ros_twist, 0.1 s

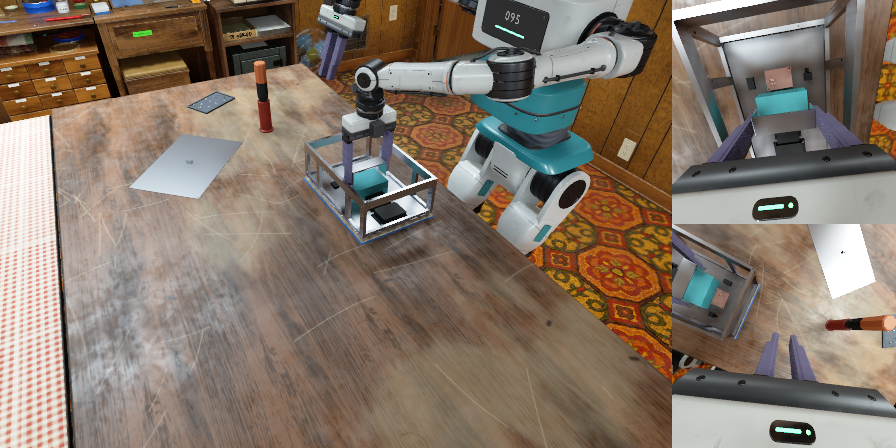R 498 -299 998, 30 0 -95, 33 -94 11, 20. L 519 -18 843, 0 0 -100, -100 -5 0, 101. Base. Camera 1038 854 1522, -34 -68 -65, -90 44 0

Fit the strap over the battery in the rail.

right_twist: {linear: {x: 0.000, y: 0.000, z: 0.000}, angular: {x: 0.00, y: 0.00, z: 0.00}}
right_gripper: {position: 0.020}
left_twist: {linear: {x: 0.003, y: 0.000, z: -0.028}, angular: {x: 0.00, y: 0.00, z: 0.00}}
left_gripper: {position: 0.092}
cmd_vel: {linear: {x: 0.000, y: 0.000}, angular: {z: 0.00}}
